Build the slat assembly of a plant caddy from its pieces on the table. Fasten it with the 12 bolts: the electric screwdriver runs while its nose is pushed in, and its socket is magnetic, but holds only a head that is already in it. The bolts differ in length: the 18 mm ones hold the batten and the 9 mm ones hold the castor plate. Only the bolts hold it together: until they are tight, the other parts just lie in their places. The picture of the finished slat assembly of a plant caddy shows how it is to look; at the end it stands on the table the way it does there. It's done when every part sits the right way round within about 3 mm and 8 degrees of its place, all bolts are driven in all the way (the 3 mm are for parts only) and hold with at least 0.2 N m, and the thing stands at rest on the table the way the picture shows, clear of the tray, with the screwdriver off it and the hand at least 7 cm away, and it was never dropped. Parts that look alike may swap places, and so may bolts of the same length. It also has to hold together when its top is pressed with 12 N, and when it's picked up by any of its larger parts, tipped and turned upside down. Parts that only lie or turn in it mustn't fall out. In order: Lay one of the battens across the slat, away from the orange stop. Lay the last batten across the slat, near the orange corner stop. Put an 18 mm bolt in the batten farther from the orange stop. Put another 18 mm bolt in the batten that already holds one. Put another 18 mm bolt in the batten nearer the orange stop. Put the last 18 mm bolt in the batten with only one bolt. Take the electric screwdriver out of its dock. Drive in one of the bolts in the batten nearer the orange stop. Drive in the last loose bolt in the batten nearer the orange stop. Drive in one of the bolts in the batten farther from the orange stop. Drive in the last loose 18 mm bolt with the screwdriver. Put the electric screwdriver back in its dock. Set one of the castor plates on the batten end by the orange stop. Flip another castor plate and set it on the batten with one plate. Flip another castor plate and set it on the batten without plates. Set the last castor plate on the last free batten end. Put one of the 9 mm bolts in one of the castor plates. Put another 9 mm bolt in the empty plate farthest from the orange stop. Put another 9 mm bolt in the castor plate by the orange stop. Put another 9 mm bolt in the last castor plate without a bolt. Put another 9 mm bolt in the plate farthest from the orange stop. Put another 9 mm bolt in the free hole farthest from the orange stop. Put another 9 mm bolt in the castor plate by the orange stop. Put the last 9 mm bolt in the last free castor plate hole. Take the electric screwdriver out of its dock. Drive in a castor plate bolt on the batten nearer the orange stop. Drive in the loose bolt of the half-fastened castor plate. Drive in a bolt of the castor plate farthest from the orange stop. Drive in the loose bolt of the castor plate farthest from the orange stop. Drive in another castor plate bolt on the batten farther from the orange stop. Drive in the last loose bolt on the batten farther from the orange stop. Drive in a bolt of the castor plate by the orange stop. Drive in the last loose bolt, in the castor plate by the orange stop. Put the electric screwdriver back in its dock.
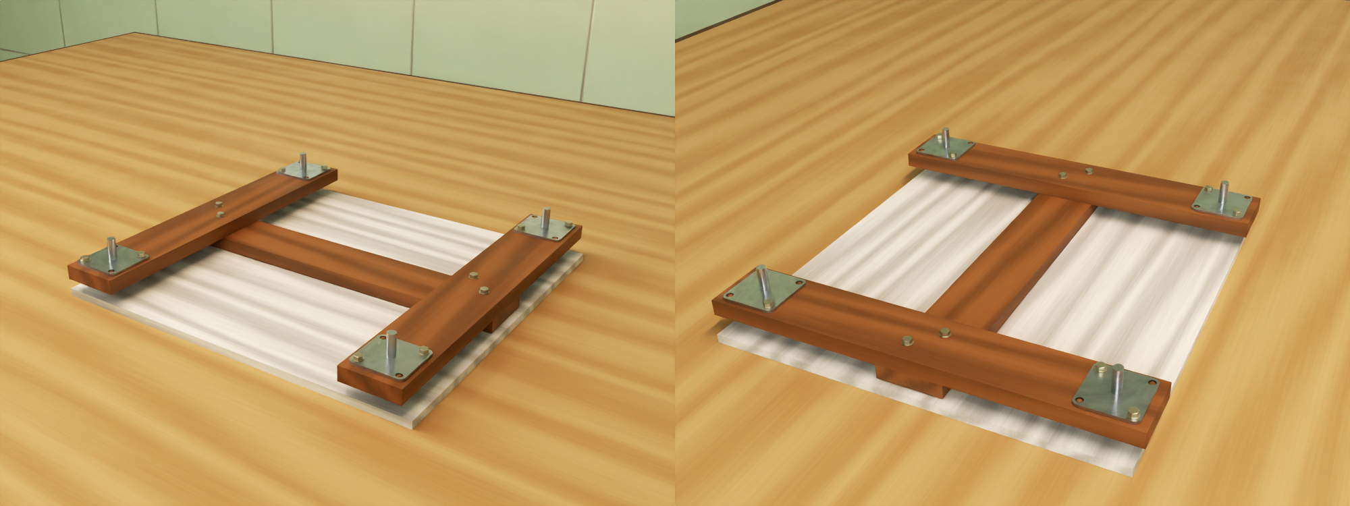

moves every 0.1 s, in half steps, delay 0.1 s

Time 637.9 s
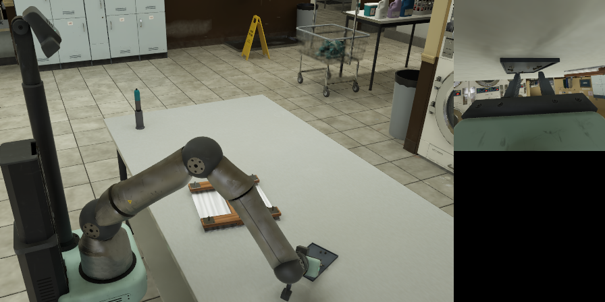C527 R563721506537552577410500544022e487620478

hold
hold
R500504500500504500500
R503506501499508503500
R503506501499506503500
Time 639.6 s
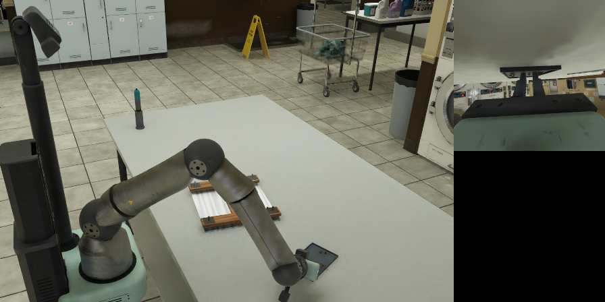C527 R563724506540553575412500547013e488621478

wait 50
R498500501
hold
R501500502
hold
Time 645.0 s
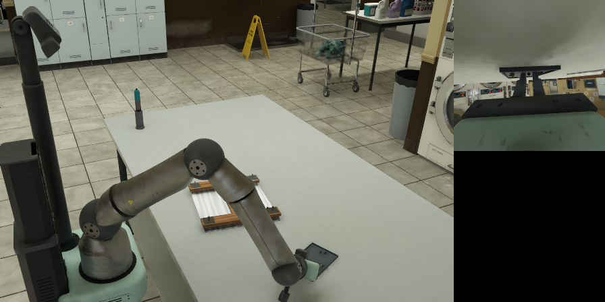C527 R563724506540553575412500547013e488621478

R501500502500502500487
hold
hold
hold
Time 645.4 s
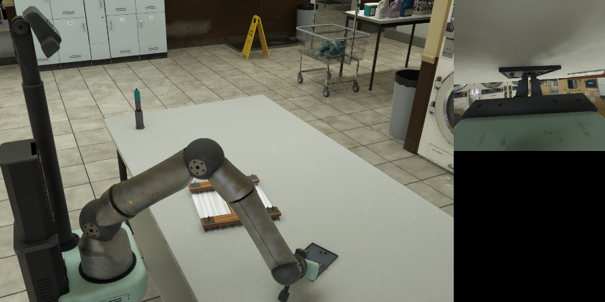C527 R563724507540553575412500548006e488621478

R500494500500498500500
R498472501496496500500
R493446504488494504500
R480424513476490510500
R461422525465484516500
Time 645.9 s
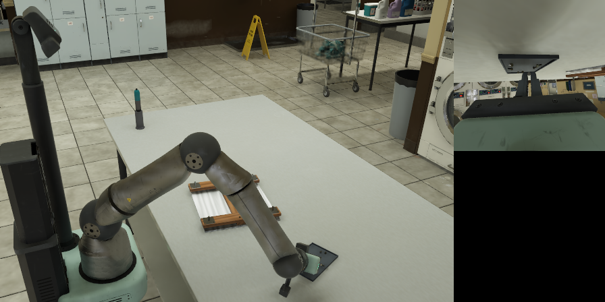C527 R563718507538557573411500546006e485616481

R438448542457480518500
R422476553453478518500
R413492558451476515500
R409498559450476513500
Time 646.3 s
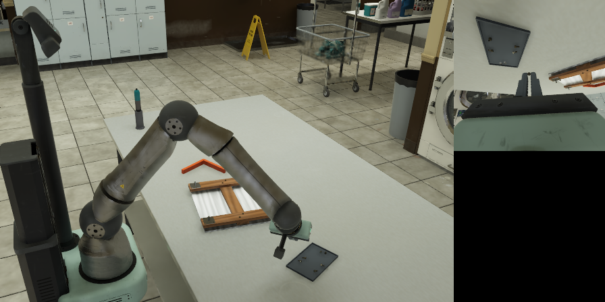C527 R550706515520580556405501532006e470601496

R411500558452478512500
R410500557451478510500
R406502554450478508500
R403502556449478507500
